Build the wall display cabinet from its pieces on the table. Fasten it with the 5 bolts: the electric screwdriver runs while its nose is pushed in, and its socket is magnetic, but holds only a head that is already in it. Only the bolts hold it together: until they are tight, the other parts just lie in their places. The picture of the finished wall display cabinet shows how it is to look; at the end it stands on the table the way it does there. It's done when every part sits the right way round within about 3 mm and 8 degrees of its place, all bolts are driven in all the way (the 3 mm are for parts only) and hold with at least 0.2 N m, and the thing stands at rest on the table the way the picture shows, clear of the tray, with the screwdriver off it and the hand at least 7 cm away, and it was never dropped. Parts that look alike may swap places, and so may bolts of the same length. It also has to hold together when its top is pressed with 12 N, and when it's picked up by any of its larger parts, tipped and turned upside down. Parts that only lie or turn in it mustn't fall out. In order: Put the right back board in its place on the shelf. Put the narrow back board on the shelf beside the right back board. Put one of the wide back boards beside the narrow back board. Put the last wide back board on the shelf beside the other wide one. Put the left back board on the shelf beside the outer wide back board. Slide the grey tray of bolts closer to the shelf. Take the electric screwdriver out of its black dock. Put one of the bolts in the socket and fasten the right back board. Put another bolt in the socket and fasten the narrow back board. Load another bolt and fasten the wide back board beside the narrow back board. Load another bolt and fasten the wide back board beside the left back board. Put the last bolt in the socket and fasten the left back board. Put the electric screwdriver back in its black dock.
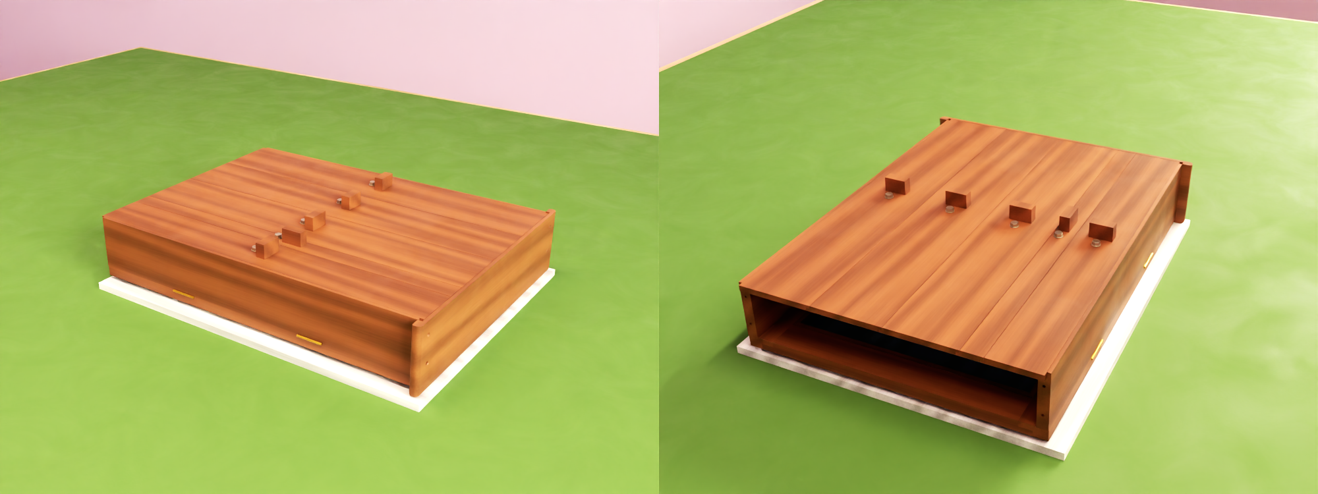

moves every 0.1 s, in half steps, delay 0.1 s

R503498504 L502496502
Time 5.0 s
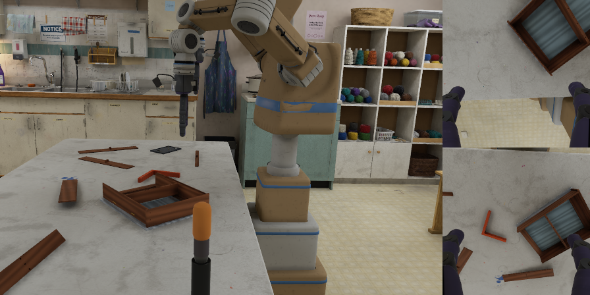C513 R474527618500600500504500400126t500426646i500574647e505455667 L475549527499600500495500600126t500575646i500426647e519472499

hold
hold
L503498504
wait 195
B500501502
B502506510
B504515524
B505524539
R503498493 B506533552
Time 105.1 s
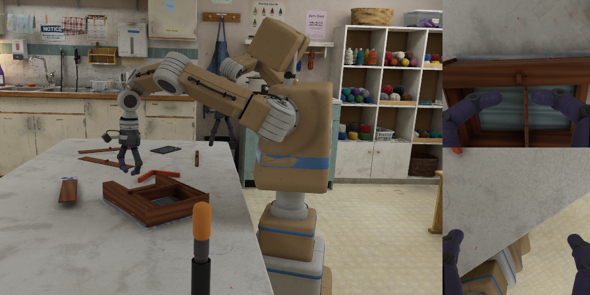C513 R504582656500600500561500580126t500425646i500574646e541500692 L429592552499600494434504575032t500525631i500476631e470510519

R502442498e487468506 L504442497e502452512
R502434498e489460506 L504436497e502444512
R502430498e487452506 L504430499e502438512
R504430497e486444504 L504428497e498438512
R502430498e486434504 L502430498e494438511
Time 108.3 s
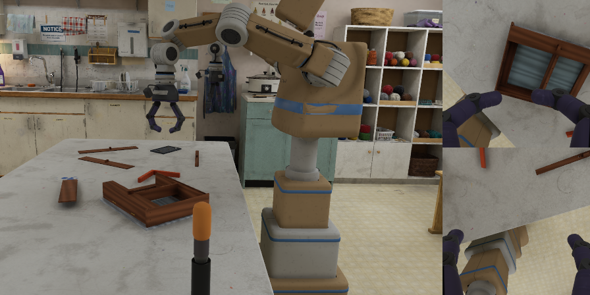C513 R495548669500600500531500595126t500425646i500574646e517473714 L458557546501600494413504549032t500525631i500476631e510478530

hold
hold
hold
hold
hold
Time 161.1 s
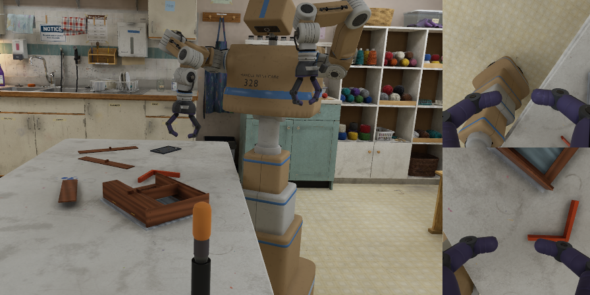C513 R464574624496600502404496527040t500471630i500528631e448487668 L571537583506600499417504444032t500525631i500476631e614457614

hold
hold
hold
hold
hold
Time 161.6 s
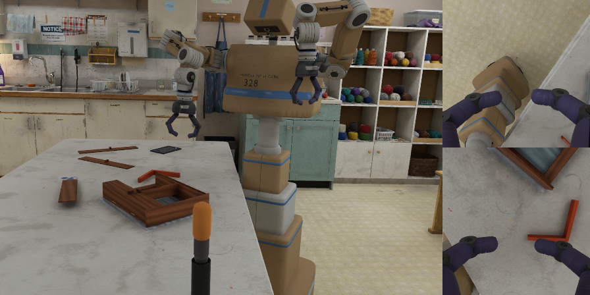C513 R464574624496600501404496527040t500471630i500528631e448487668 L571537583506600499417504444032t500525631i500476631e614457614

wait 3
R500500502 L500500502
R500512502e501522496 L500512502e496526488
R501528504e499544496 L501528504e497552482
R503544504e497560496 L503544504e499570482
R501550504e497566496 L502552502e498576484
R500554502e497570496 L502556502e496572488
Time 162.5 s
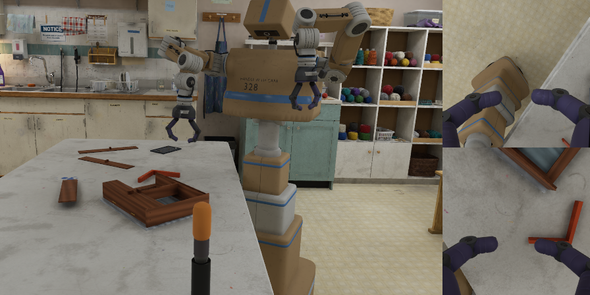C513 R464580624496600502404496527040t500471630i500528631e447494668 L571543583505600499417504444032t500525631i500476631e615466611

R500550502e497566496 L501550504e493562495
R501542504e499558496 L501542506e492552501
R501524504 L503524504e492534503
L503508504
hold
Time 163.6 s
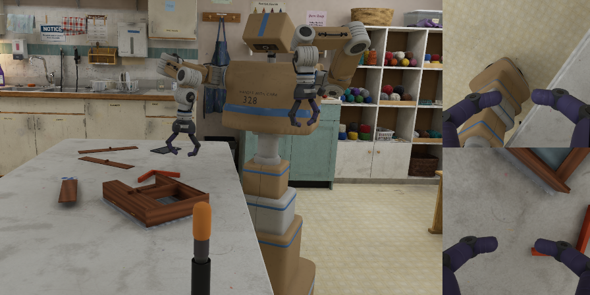C513 R464593624496600501404496527040t500471630i500528631e445510668 L571556583505600499417504444032t500525631i500476631e616480609

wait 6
R497494505500506500500
R487490508500516500500
R474484514498528500500e488482514
R461482524498542500500e480472525
R450484530498550500500t500502500i500498500e475472532
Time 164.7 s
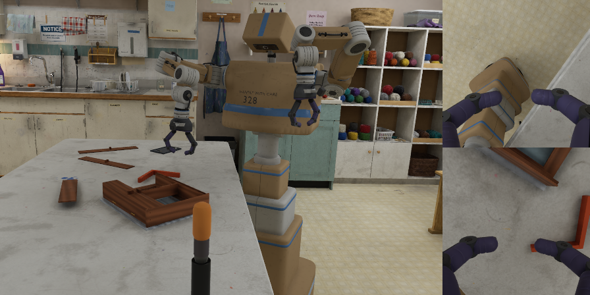C513 R462591625496600502407496537040t500471630i500528631e444508669 L571556583505600499417504444032t500525631i500476631e616480609

R440492532498554500500t500505499i500493498e473480535
R434496532498554500500t500508497i500488495
R434498532498554500500t500508497i500487495
R433498535498554500500t500497501i500504502e471504535
R433498535498554500500e477494534
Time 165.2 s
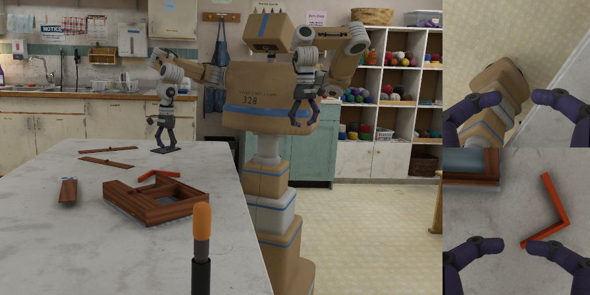C513 R445590633497600501439497579021t500479627i500517626e435504680 L571556583505600499417504444032t500525631i500476631e616480609

R436496534498554500500t500497502i500507503
R439496536498554500500i500502501
R441498535500552500500
R439498538500554500500
R439496536498554500500t500502500i500499500
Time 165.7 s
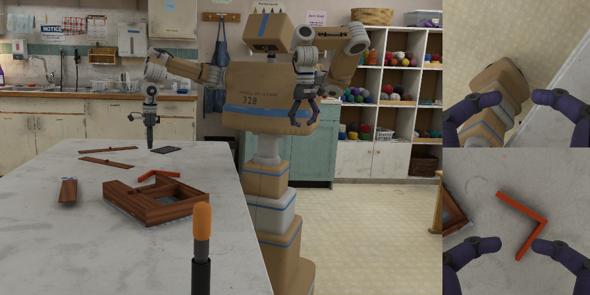C513 R428590641498600501484499599032t500476630i500524630e428504690 L571556583505600499417504444032t500525631i500476631e616480609

R437494536498554502500t500506498i500492497
R437494538500554502500t500511496i500485493
R439496538500554500500t500513494i500480490
R441498537500552500500t500509496i500487494
R441498539498552500500t500492504i500510506
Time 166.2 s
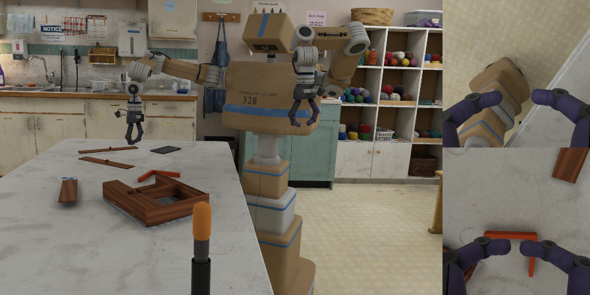C513 R411590650499600501534500594004t500488625i500508623e423507699 L570556583506600499417504444032t500525631i500476631e616480609

R444496541498554502500
R446496545500556502500
R450498542500552500500
R446498543500552500500
R444498541500552502500
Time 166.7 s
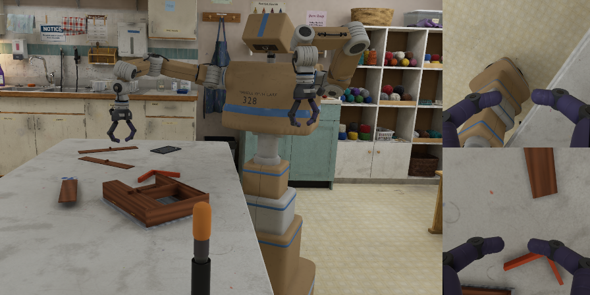C513 R395590660500600500574500567026t500478630i500521630e420510706 L570556583506600499417504444032t500525631i500476631e616480609

R444500541500554502500
R448502540500554502500
R452504544500552502500
R457510551500554502500
R464516558500554500500
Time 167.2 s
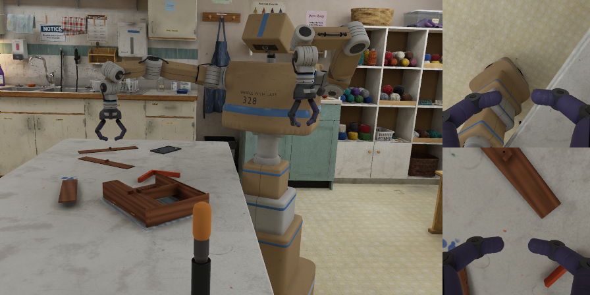C513 R380591670500600500597500524026t500478630i500521630e420513705 L570556583506600499417504444032t500525631i500476631e616480609

R469522563500554500500
R473524563500554502500
R475524561500554502500e494520515
R475524559498554500500
R476522554500548500500
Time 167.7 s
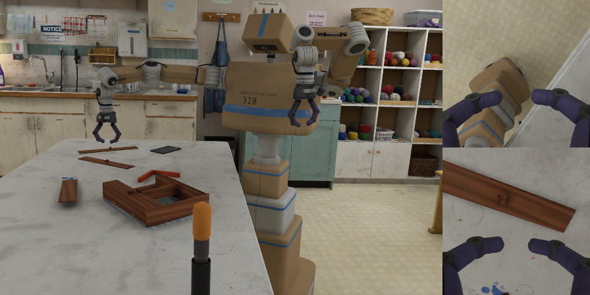C513 R370598686500600500597500474026t500478630i500521630e418519709 L570556583506600499417504444032t500525631i500476631e616480609

R482516543500538502500
R492510526500524502500
hold
R503498504
hold
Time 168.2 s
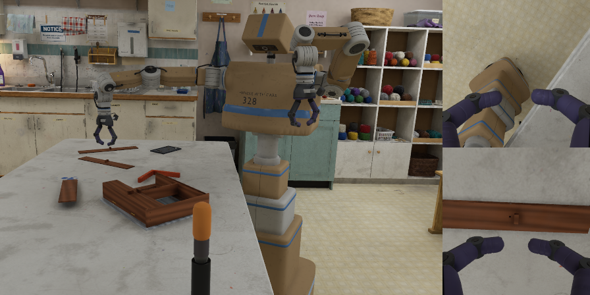C513 R365602694500600500587500451026t500478630i500521630e418524708 L570556583506600499417504444032t500525631i500476631e616481609

hold
hold
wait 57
R507508503
R505528503
R503546504
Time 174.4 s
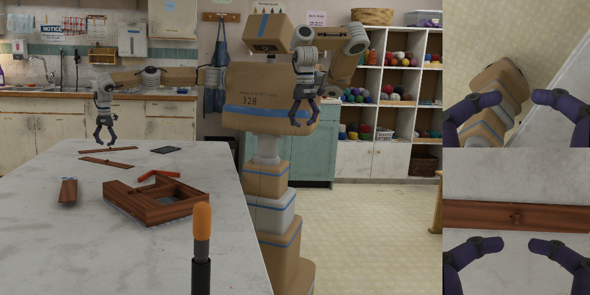C513 R365603694500600500588500452026t500478630i500521630e419525707 L570556583506600499417504444032t500525631i500476631e616481609

R505552503498502500500
R507550503
R507544503
R507534503
R507526503
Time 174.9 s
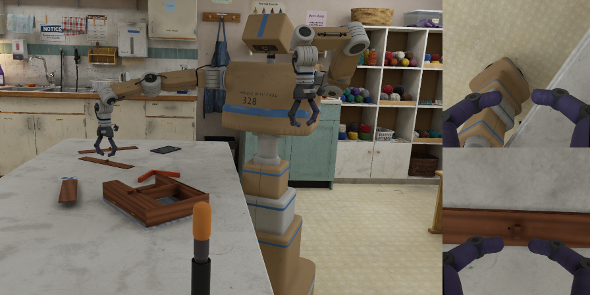C513 R365615694500600500587500451026t500478630i500521630e419533707 L570556583506600499417504444032t500525631i500476631e616481609

R506520501
R506518501
R506510501
hold
R504498501
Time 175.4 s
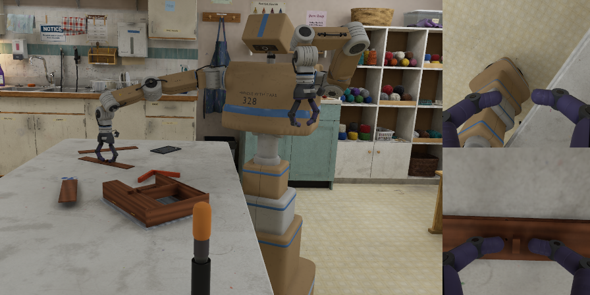C513 R366623694500600500587500451026t500478630i500521630e420537706 L570556583506600499417504444032t500525631i500476631e616481609

hold
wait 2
Rt500500501
Ri500500501
Rt500505501i500495501
Rt500505500
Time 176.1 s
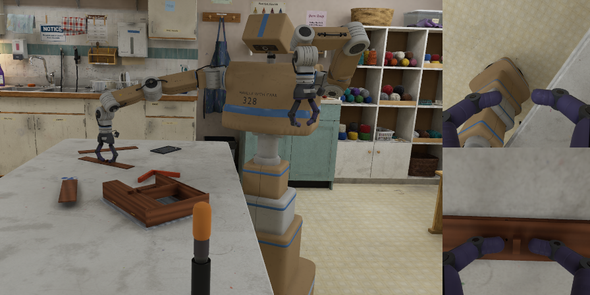C513 R366623694500600499587500451026t500479630i500521630e420538706 L570556583506600499417504444032t500525631i500476631e615481609

Ri500495500
Rt500503500i500495500
Ri500495500
Rt500502500i500495500
Rt500503500i500495500
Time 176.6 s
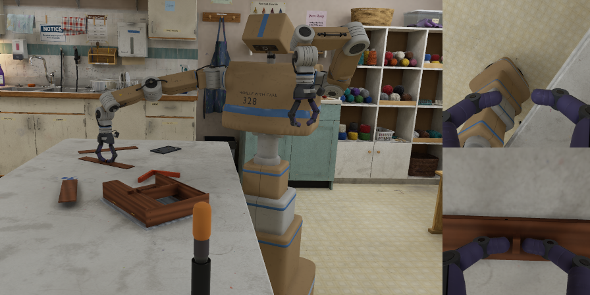C513 R366623694500600499587500451012t500485630i500513630e420538706 L570556583506600499417504444032t500525631i500476631e615481609

Rt500503500i500496500
Rt500503501i500496501
Rt500503501i500501501
Rt500504500
Rt500504497i500491495
Rt500509493i500481488
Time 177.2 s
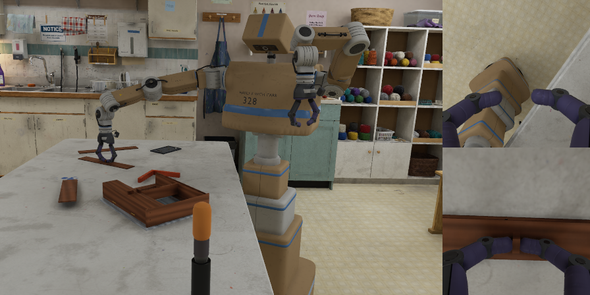C513 R366623694500600499587500451005t500489630i500511631e420538706 L571556583506600499417504444032t500525631i500476631e615481609

Rt500514489i500474480
Ri500476482
R505496503500500500500t500515490i500475482
hold
hold
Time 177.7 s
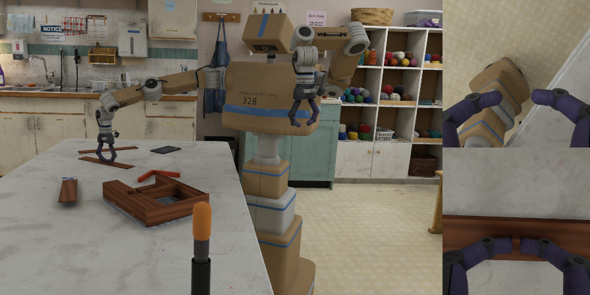C513 R366623694500600499587499451003t500490629i500509630e420538706 L570556583506600499417504444032t500525631i500476631e615481609

Rt500515489i500475481
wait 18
R504488501
R504476499
R507460493
R512450488
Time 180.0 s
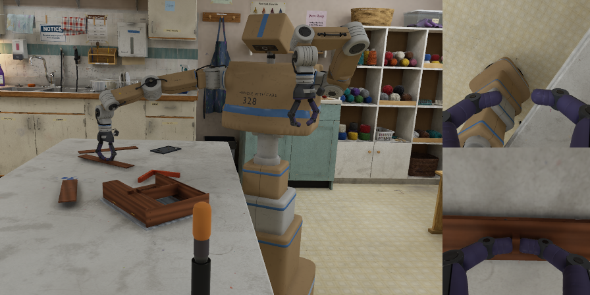C513 R365620694500600499587499451002t500490629i500509630e420536706 L570556583506600499417504444032t500525631i500476631e615481609

R519444479500502500500
R525442468
R531444453500506498500
R536446442502508498500e503464481
R542446431502510500500 Le494498499
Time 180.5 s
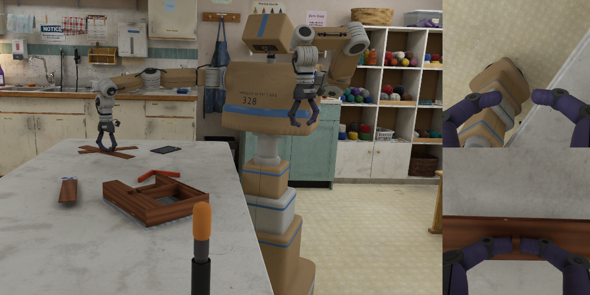C513 R370607685501600499585499448002t500490629i500509630e418526708 L570556583506600499417504444032t500525631i500476631e616481609

R546446432500512500500
R556452431498514500500
R567466433500514500500e506472487
R575474438500514500500 Le494502499
R586482440500512498500e506472489
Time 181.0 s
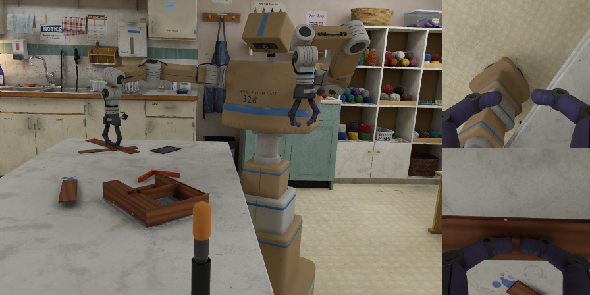C513 R383596666499600500579500439002t500490629i500509630e419517706 L570555583506600499417504444032t500525631i500476631e616480609

R587492448500512498500
R586488444500514498500e512480472
R585490448500514498500e515484463
R583486451500514498500
R584478455500514498500e517478463
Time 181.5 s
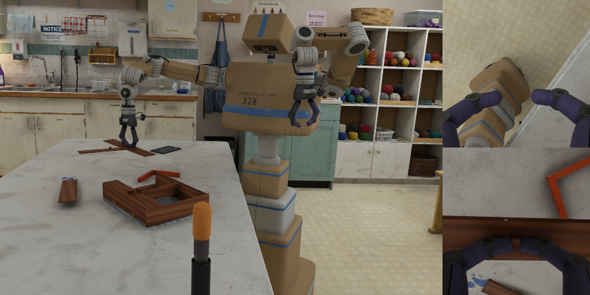C513 R404593651499600500571500430002t500490629i500509630e421511703 L570556583506600499417504444032t500525631i500476631e615481609

R589476460500512498500
R593470463500512500500e522470462
R596472467500514500500e526468462
R597472471500514498500
R597474473500512498500e530472459
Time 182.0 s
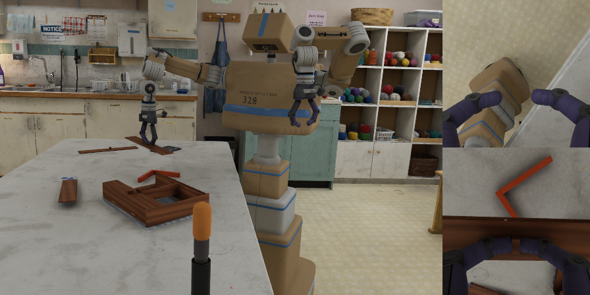C513 R428587641499600500562501421002t500490629i500509630e426504694 L570556583506600499417504444032t500525631i500476631e616480609

R576480478500510498500
R549486488500508498500
R527490494
R518490497
R512492498
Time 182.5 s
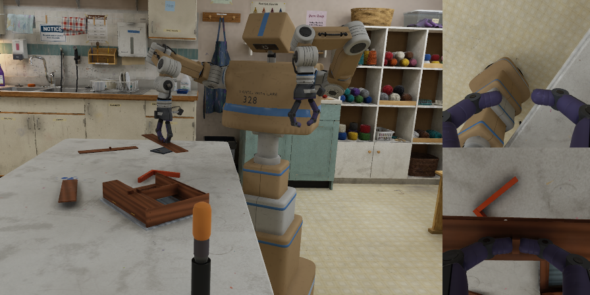C513 R442584637500600500556500417002t500490629i500509630e431499688 L571556583506600499417504444032t500525631i500476631e616480609

R510494500500502500500
hold
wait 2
Ri500475480
hold
hold
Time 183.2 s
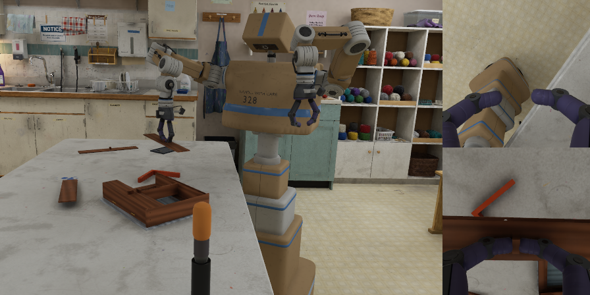C513 R443583636500600500556500417002t500490629i500509630e431499687 L571556583506600499417504444032t500525631i500476631e616480609

hold
hold
hold
hold
hold
hold
hold
hold
hold
hold
hold
hold
hold
Rt500515490
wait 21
B503501501
B509503503
B516506507
B523510510
B530512512
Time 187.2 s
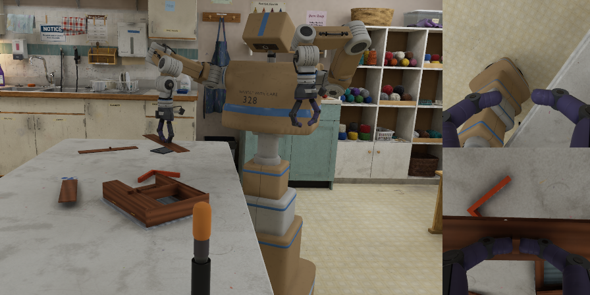C513 R444583632500600500556500417002t500490629i500509630e431499682 L571556580506600499418504443032t500525631i500476631e616480606

B535514514
B538516516
B541517517
B540516516
B539516516
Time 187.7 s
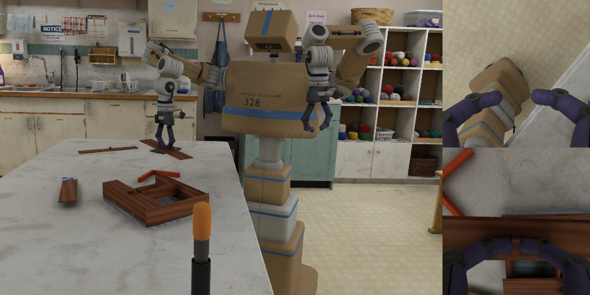C513 R448583606500600500561500421002t500490629i500509630e433499655 L578556560506600499421504439032t500525631i500476631e621480589

B536514515
B532513513
B525510510
B517507507
B510504504
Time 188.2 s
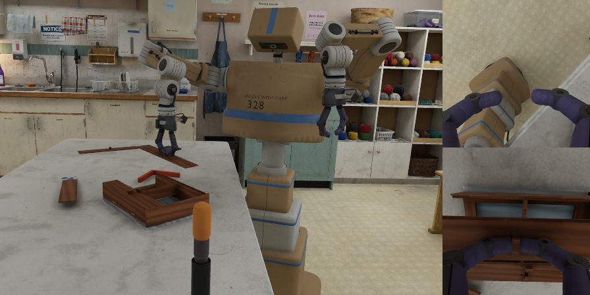C513 R452583582500600500564500423002t500490629i500509630e435499631 L584556543506600500424504435032t500525631i500476631e627480574

hold
hold
hold
hold
hold
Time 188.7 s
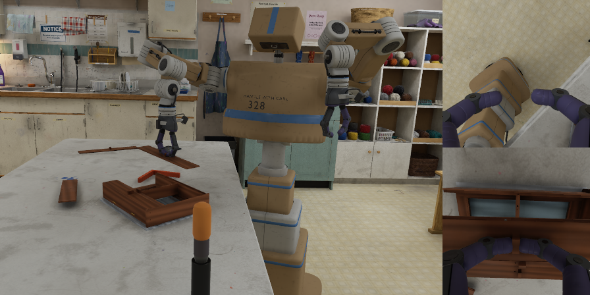C513 R453583578500600500565500424002t500490629i500509630e435499627 L586555541506600499425504434032t500525631i500476631e628480572

hold
hold
hold
hold
hold
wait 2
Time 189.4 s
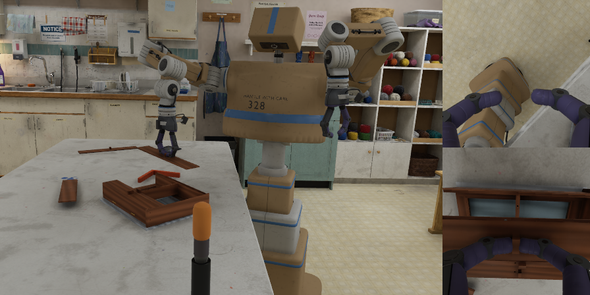C513 R453583578500600500565500424002t500490629i500509630e435499627 L586556540506600499425504434032t500525631i500476631e627480572

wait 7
R500498500
R483510482
R461524457498500498500
R451534443
R450536439498500498500
R458538448
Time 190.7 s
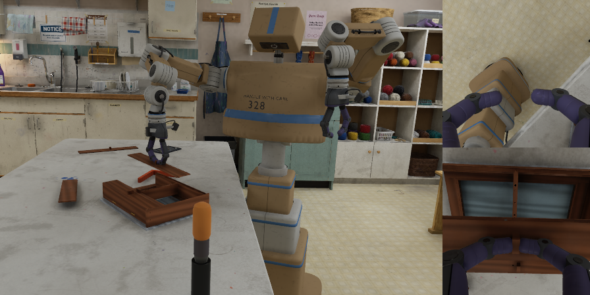C513 R445589569501600500565499424002t500490629i500509630e437503622 L586556540506600499425504434032t500525631i500476631e627480572

R468538462496500501500
R480536477
R492532489498500500500
R498524498
R500516500
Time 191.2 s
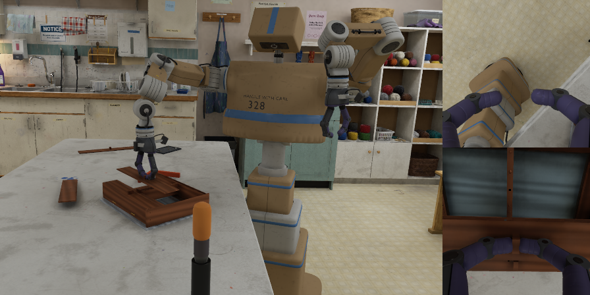C513 R438599561502600499565498424002t500490629i500509630e443511615 L586556540506600499425504434032t500525631i500476631e627480572

R502510500
hold
R502498502
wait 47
Ri500475479
hold
hold
hold
hold
R503498504
R503504504
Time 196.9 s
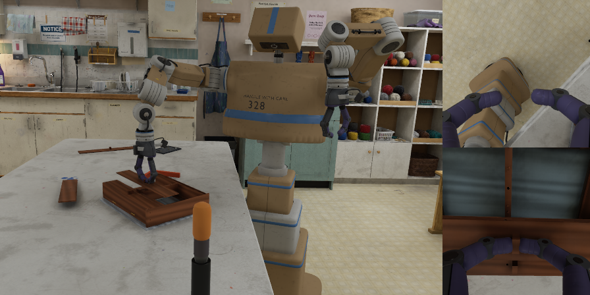C513 R438601560502600498565497424002t500490629i500509630e443513614 L586556540506600499425504434032t500525631i500476631e627480572

R503510504
R505512505
R505512505498500498500
R505510505
R505508503
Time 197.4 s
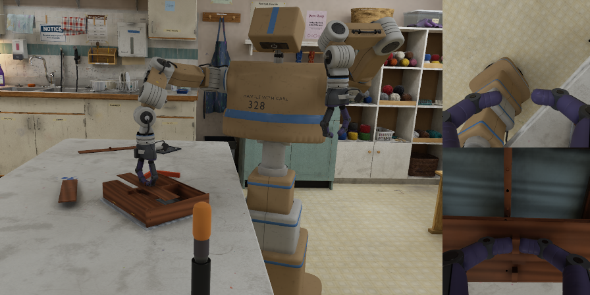C513 R439605561502600498565497424002t500490629i500509630e443515614 L586556540506600499425504434032t500525631i500476631e627480572

R503506504
R503506504
hold
hold
hold
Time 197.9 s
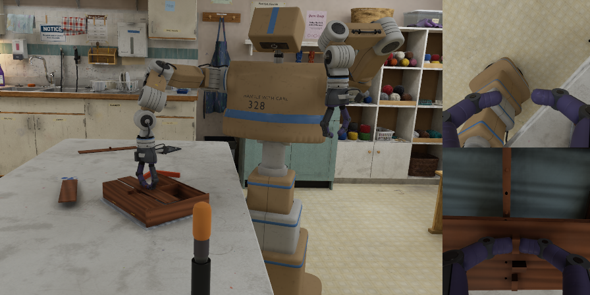C513 R439607561503600498565496424002t500490629i500509630e442517614 L586556540506600499425504434032t500525631i500476631e627480572

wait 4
R502498502
Rt500513492i500477483
Rt500509494i500482487
R501500504t500506496i500486490
Rt500505497i500489492
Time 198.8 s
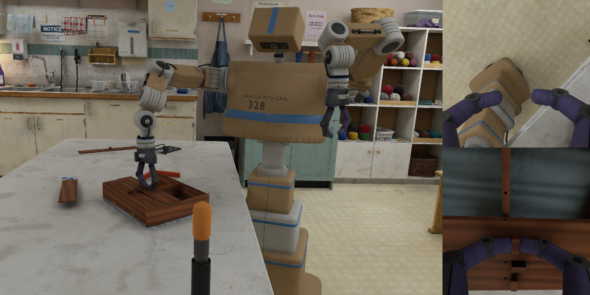C513 R439607561503600497565496424002t500490629i500508630e443517614 L586556540506600499425504434032t500525631i500476631e627480572

R501500504t500503498i500491494
R502500502t500503499i500492495
R502500502t500504498i500494497
R503502504t500503498
R505500503t500503499i500496499
